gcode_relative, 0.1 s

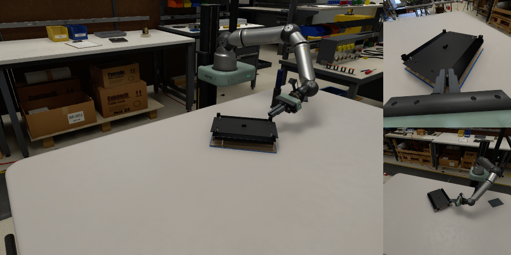R 616 -237 80, -16 -90 -40, -98 18 -1, 6. Base. Camera 1293 -1176 576, -72 53 -46, 59 81 1

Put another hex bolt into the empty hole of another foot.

G91 G1 X-0.3 Y-0.4 Z-0.1 A-0.7 B-0.1 C0.0 S0.1
